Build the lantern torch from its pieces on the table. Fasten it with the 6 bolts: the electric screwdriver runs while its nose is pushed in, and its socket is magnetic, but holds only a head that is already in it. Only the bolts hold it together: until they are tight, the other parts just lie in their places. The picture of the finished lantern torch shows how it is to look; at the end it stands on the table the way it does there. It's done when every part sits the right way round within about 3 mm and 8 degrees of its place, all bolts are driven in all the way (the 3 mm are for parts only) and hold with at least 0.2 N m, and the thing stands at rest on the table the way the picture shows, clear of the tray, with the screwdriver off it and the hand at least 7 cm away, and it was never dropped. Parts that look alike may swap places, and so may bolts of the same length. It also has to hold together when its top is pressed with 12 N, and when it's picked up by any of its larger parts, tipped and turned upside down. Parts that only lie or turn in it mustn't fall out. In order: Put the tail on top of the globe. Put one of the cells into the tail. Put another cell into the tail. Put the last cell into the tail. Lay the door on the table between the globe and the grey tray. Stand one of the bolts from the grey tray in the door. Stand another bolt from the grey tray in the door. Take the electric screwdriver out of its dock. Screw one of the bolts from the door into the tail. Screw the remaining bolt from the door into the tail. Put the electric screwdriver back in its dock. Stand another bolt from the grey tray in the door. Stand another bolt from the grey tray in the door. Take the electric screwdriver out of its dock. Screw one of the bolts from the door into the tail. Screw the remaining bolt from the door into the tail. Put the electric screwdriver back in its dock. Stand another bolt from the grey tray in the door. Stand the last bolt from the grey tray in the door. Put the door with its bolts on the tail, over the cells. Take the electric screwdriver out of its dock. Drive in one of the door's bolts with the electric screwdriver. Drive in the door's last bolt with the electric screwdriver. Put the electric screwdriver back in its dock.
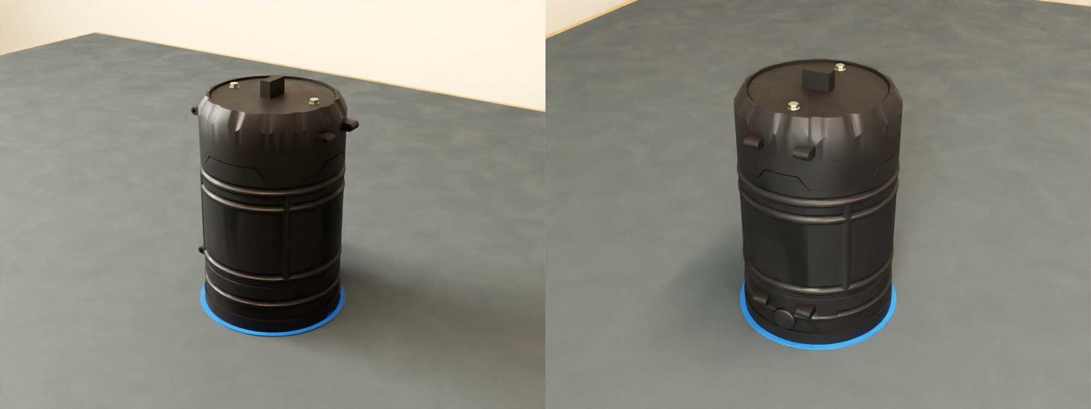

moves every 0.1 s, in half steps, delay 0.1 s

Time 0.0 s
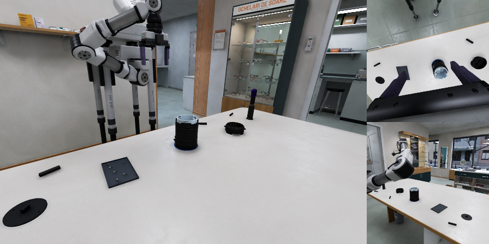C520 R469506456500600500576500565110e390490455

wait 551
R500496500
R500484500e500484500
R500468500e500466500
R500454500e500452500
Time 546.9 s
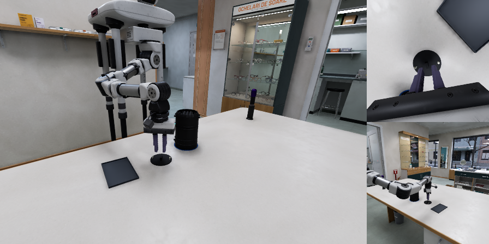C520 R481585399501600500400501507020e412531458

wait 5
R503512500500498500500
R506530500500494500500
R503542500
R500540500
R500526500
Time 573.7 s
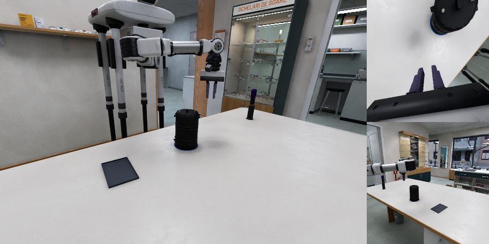C520 R540543463500600500401500517020e452491445

R585484578500504500500
R582486577500504500500
R580486576500506500500
R579484574500506500500
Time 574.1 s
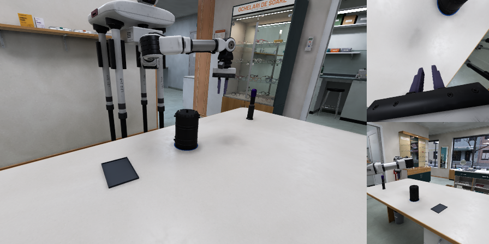C520 R555540477500600500402500519020e467488447

R581482573e594494533
R582484572502504499500
R584486573500506497500
R584486573499506498500
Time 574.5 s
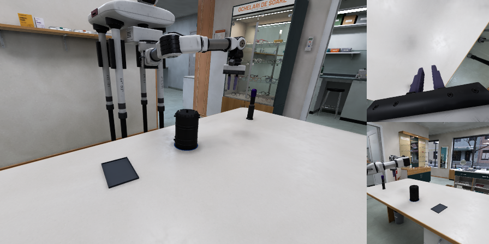C520 R572536492500600501403500523020e487486454

R583486576499504498536
R582488577500504500500
R582486577502506499500
R582486577
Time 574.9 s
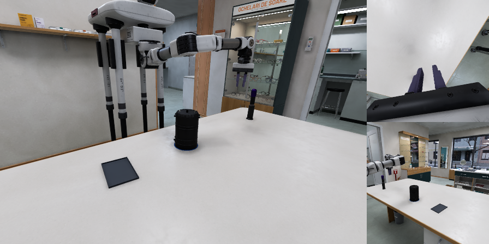C520 R588534508499600500404499526031e506484466

R582486577499504498500
R582486575499504498500
R582484575499506498500
R582484575502506499500
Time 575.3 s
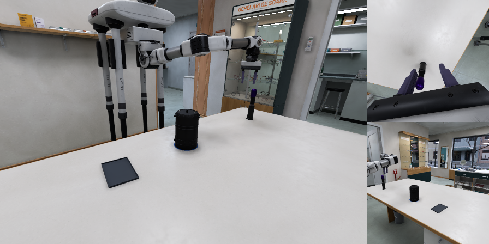C520 R607530525500600500405500530056e525482489

R579494572
R573512564499504498500
R553536547
R528562524
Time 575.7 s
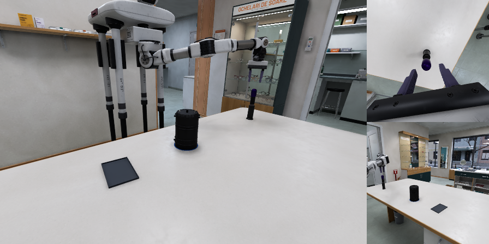C520 R621532539500600500406500533056e536485513

R510578502
R502582499
R498576501
R498568501
